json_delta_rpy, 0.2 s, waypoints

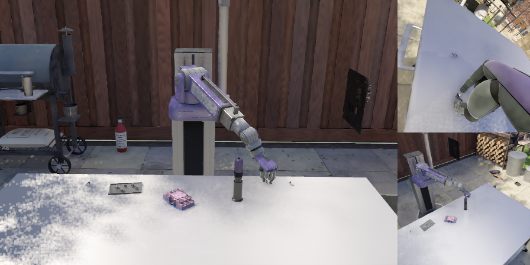R 530 373 20, -3 -5 -100, 55 83 -5, 4, tips 15 31 122, 16 64 122, 6 36 86, -9 31 78, -18 32 70. Base. Camera 2195 93 877, -94 -2 -35, -3 100 0

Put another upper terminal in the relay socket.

{"arm": {"position": {"x": 0.3, "y": 0.8, "z": 2.1}, "grip": 0.00, "thumb": {"thumb_x": 0.9, "thumb_y": 6.4, "thumb_z": -1.9}, "index": {"index_x": 1.0, "index_y": -2.0, "index_z": 0.0}, "middle": {"middle_x": 0.0, "middle_y": -2.0, "middle_z": -4.0}, "ring": {"ring_x": 1.0, "ring_y": -1.0, "ring_z": -4.0}, "little": {"little_x": 1.0, "little_y": -1.0, "little_z": -4.0}}}
